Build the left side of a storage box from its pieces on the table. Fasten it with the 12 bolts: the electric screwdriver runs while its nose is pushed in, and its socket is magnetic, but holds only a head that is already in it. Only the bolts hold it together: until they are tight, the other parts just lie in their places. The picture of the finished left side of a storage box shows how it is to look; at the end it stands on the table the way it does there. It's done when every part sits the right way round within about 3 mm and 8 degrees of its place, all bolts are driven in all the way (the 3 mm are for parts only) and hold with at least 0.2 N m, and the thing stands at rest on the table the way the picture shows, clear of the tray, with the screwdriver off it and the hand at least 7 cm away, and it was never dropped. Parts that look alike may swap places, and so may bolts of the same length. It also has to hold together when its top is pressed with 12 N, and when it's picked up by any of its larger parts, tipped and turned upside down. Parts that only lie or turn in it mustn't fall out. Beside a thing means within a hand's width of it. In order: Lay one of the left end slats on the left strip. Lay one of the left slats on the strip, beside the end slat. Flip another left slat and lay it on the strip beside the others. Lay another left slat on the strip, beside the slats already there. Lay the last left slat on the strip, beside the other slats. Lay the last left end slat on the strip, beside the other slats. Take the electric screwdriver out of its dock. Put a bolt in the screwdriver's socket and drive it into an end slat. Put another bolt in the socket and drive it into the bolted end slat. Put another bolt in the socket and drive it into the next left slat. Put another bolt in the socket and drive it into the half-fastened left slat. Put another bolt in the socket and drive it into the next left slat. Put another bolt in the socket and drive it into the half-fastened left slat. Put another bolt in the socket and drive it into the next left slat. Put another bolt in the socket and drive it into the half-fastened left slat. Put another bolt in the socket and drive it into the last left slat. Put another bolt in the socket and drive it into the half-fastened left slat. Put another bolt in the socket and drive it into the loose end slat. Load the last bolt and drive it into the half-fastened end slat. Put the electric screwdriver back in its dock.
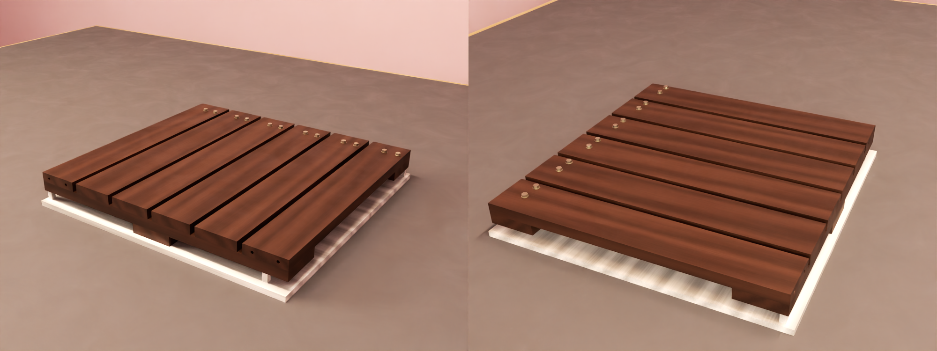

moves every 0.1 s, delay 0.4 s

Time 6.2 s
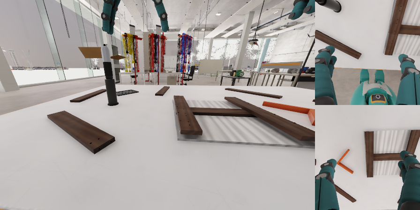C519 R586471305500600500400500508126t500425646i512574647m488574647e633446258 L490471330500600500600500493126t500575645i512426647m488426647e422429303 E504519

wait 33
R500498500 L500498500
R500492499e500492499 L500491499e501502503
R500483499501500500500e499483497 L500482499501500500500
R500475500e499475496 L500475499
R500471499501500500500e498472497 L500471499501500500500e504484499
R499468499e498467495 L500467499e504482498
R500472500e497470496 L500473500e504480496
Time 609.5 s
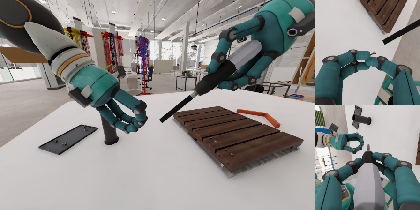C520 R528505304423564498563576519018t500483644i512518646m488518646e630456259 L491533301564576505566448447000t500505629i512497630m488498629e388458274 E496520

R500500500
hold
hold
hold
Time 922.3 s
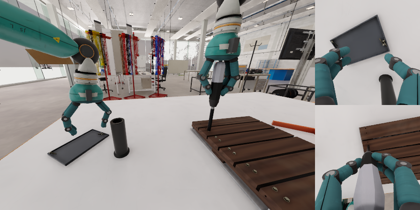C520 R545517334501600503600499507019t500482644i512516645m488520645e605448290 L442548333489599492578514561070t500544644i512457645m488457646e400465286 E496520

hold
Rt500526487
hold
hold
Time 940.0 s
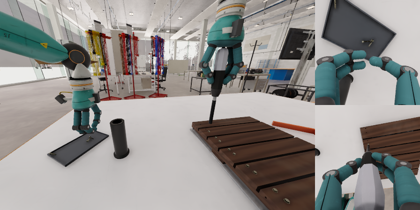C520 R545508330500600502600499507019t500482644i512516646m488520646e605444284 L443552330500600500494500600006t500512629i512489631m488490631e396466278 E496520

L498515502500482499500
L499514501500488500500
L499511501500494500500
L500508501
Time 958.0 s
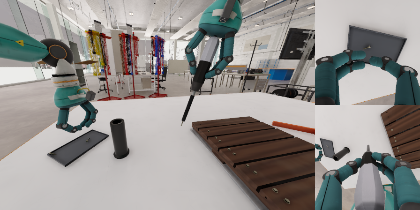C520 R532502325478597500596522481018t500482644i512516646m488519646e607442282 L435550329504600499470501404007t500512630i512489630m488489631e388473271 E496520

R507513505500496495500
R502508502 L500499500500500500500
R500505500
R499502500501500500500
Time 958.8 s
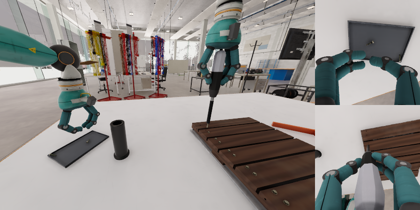C520 R545509333500600502600500507018t500482644i512516646m488519646e603444285 L434552331500600500462500407007t500512630i512489630m488489631e391475273 E496520

hold
hold
hold
hold
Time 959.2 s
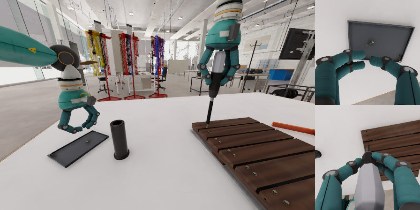C520 R545509333500600502600500507018t500482644i512516646m488519646e603444285 L434552331500600500462500407007t500512630i512489630m488489631e391475273 E496520

hold
hold
hold
R500499500
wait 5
R500499500
hold
hold
Rm500477490
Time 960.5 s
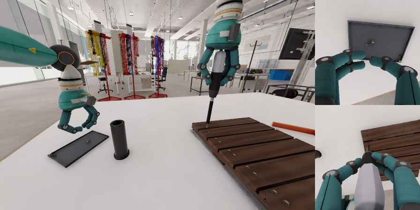C520 R545509333499600503600500507018t500482644i512516646m488519646e603444285 L434552331500600500462500407007t500512630i512489630m488489631e391475273 E496520

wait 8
Rt500527487
R500500501
R500501502
R500503503
R500503503
R500503502
R500503501 L500500500
R500504499
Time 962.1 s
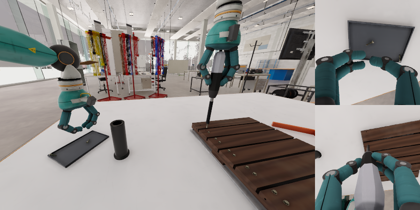C520 R545509333499600502600500507018t500482644i512516646m488519646e603444285 L434552331500600500462500407007t500512630i512489630m488489631e391475273 E496520

R500504499
R500503499
hold
R500500500
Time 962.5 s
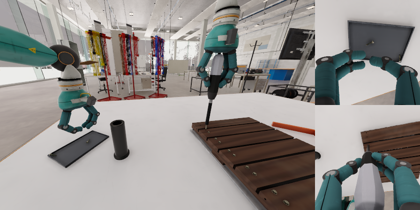C520 R545511334500600502600500507018t500482644i512516646m488519646e603445285 L434552331500600500462500407007t500512630i512489630m488489631e391475273 E496520

R500500500
hold
hold
hold
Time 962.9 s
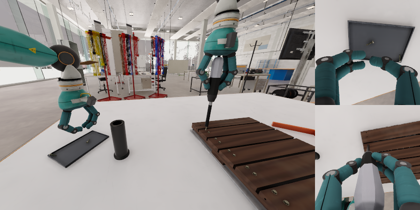C520 R545513334500600503600500507018t500482644i512516646m488519646e603445285 L434552331500600500462500407007t500512630i512489630m488489631e391475273 E496520

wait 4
Rt500526487i500479490
R500500500t500524488i500480491m500479491
R500502500t500523489i500481491
R500504500i500481492m500480492
R500505500t500517493i500486494m500485494
R500505500t500506498i500495498m500495498
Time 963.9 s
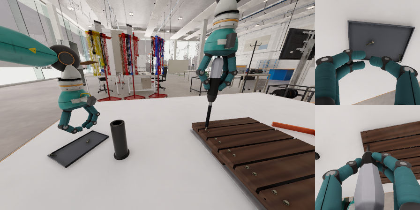C520 R545513334500600503600500507018t500482644i512516646m488519646e603446286 L434552331500600500462500407007t500512630i512489630m488489631e391475273 E496520

R500503500t500499500i500501500m500501500
R500502500t500498500i500502500m500502500
R500503500t500503499i500498499m500498500
Rt500515494i500489496m500489497
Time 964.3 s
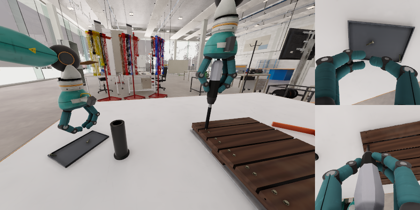C520 R545515334500600503600500507019t500482645i512517646m488520646e603446286 L434552331500600500462500407007t500512630i512489630m488489631e391475273 E496520

R500503500t500526488i500480492m500480493
Rt500529485i500477490m500477491
Rm500477491
Rt500527486i500478491
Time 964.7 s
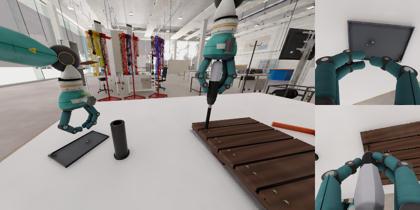C520 R545515334499600503600500507022t500481645i512518646m488521646e603447286 L434553331500600500462500407007t500512630i512489630m488489631e391475274 E496520

R500503499i500479491m500478491
R500505500t500526487m500479492
R500506500i500479492
R501506500
R501506499i500480492
Rt500525487
R500506500
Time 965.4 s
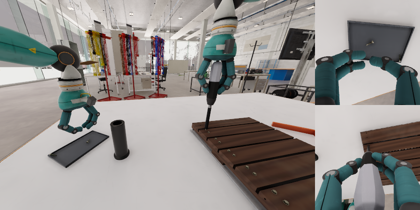C520 R545516334500600503600500507019t500483644i512516645m488520646e603447286 L434553331500600500462500407007t500512630i512489630m488489631e391475274 E496520

Rt500525488
R501506499
R501506499
hold
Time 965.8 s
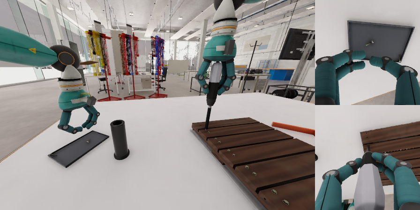C520 R545516334500600503600500507019t500483644i512516646m488520646e603447286 L434553331500600500462500407007t500512630i512489630m488489631e391475274 E496520

R501507500
hold
hold
hold
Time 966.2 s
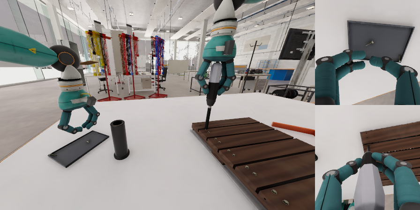C520 R545517334500600503600500507019t500483644i512516646m488520646e603447286 L434553331500600500462500407007t500512630i512489630m488489631e391475274 E496520

hold
R501507499
hold
R501508499
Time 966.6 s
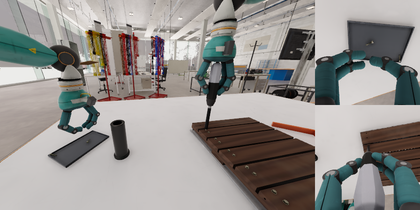C520 R545517334500600503600500507019t500483644i512516646m488520645e603447286 L434553331500600500462500407007t500512630i512489630m488489631e391475274 E496520

hold
hold
R501508500
R501509500
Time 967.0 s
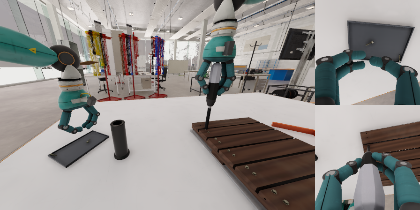C520 R545517334499600503600500507019t500483644i512516646m488520645e603447286 L434553331500600500462500407007t500512630i512489630m488489631e391475274 E496520

hold
hold
R502509499
hold
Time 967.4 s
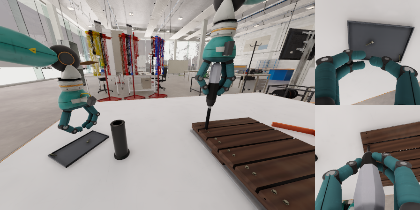C520 R545517334500600503600500507018t500483644i512516645m488520645e603448286 L434553331500600500462500407007t500512630i512489630m488489631e391475274 E496520

hold
R501509500
R501510500
hold
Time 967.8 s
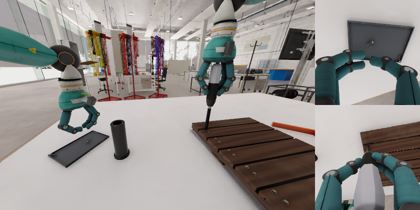C520 R545517334499600503600500507018t500483644i512516645m488520645e603448286 L434553332500600500462500407007t500512630i512489630m488489631e391475274 E496520

hold
Rm500480493
hold
R501510499
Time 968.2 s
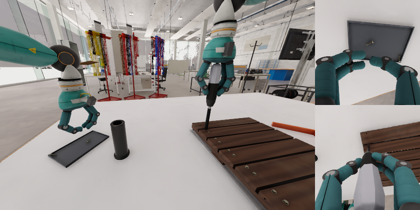C520 R545517334499600503600500507018t500483644i512516645m488520645e603448287 L434552331500600500462500407007t500512630i512489630m488489631e391475274 E496520

hold
hold
hold
R501510500
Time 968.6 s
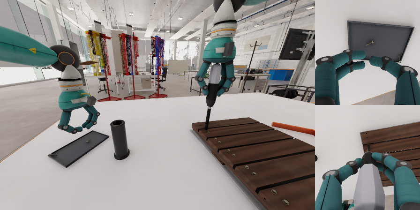C520 R545517334499600503600500507018t500483644i512516645m488520645e603448287 L434552332500600500462500407007t500512630i512489630m488489631e391475274 E496520

hold
R501511499
hold
hold
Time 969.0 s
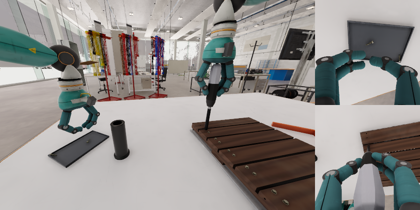C520 R545518334499600503600500507018t500483644i512516645m488520645e603448287 L434552332500600500462500407007t500512630i512489630m488489631e391475274 E496520

hold
hold
R501511500
hold
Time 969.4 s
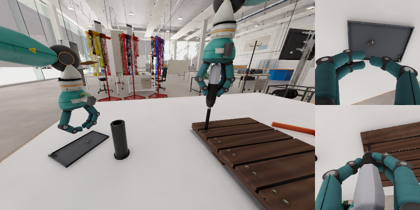C520 R545518334500600503600500507018t500483644i512516645m488520645e603448287 L434552332500600500462500407007t500512630i512489630m488489631e391475274 E496520

R502511499
R502512499
Rt500525487
hold
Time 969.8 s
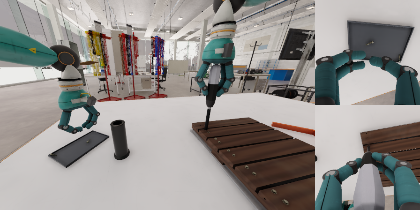C520 R545518335500600503600500507018t500483644i512516645m488520645e603448287 L434552332500600500462500407007t500512630i512489630m488489631e391475274 E496520

R501512499
hold
Rt500526487m500479492
Ri500479492
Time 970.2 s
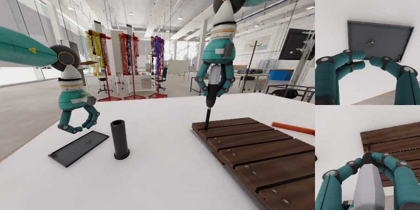C520 R545518335500600503600500507018t500483644i512516645m488520645e603448287 L434552332500600500462500407007t500512630i512489630m488489631e391475274 E496520

hold
hold
hold
hold
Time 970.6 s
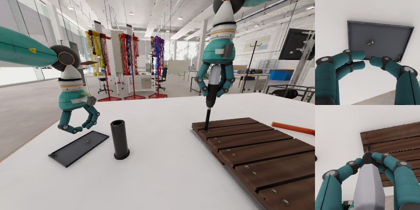C520 R545518335500600503600500507018t500483644i512516645m488520645e603448287 L434552332500600500462500407007t500512630i512489630m488489631e391475274 E496520

hold
hold
hold
hold
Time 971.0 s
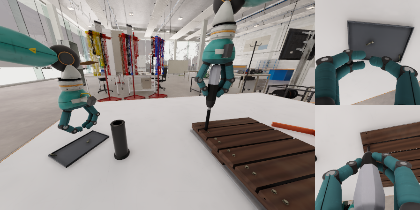C520 R545518335500600503600500507018t500483644i512516645m488520645e603448287 L434552332500600500462500407007t500512630i512489630m488489631e391475274 E496520

hold
hold
hold
hold
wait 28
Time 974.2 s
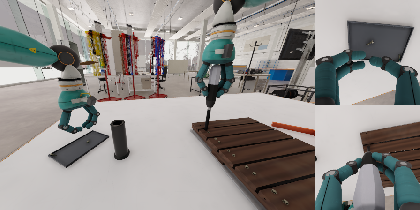C520 R545518334500600503600500507018t500483644i512516645m488520645e603448287 L434552332500600500462500407007t500512630i512489630m488489631e391475274 E496520

hold
hold
hold
R501511499
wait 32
R501510499 L501503501
R501508499 L501506501
R501505499 L502510500
R501501499t500527486i500479491m500478492 L503513499
R501493499i500478491 L503515498500499500500
R501487500e500491498 L503516498
R500482500 L503515498
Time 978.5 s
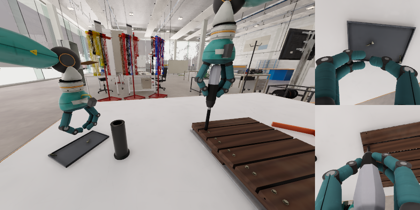C520 R545518334500600503600500507018t500483644i512516645m488520645e603448287 L434554332500600500462500407007t500512630i512489630m488489631e391475274 E496520

R500480499i500478490 L502513498
R500482500 L501508500
R500491500 L500508499
R499496500 L500505500
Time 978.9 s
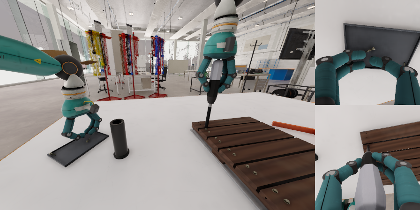C520 R545514334499600503600500507018t500483644i512516646m488520646e603446286 L435560331500600500463500407007t500512630i512489630m488489631e392478274 E496520

L500504500
hold
hold
hold
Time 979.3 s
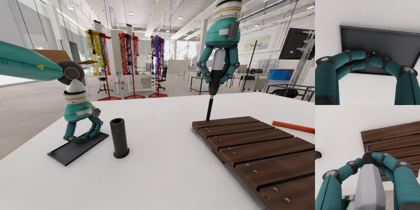C520 R545507334499600503600500507018t500483644i512516646m488520646e603442285 L436562331500600500463500407007t500512630i512489630m488489631e393480275 E496520

Rm500477491
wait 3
L500502499t500496500i500505500m500505500
hold
Lt500496500i500505500m500505500
Lt500496500i500504500m500504500
Lt500500499i500501500m500501500
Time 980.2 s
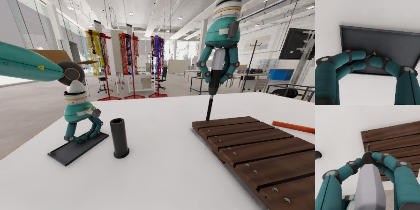C520 R545507334499600503600500507018t500483644i512516646m488520646e603442285 L436562331500600500463500407006t500512629i512489630m488489630e393480275 E496520

Lt500496497i500504498m500504498
Lt500492495i500507496m500507496
L499499499t500490494i500508495m500508495e500495500
R500499500 L499495499t500494496i500505497m500505497
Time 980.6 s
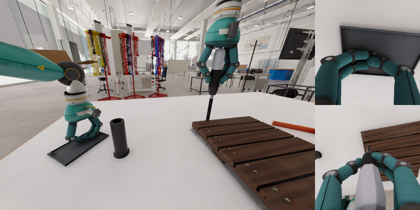C520 R545507334499600503600500507018t500483644i512516646m488520646e603442285 L436563331500600500463500407000t500507629i512495630m488495630e393480275 E496520

L500491500t500496498i500504499m500503499
L501490499t500495497i500505498
L501487500
L500488501t500494496i500506497m500504498
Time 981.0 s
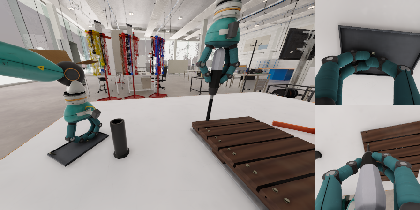C520 R545507334499600503600500507018t500483644i512516646m488520646e603442285 L436562330500600500463500407000t500505628i512496629m488498628e393480275 E496520

L500492501t500493496m500505497
L500496500
L500498500
Lm500504498
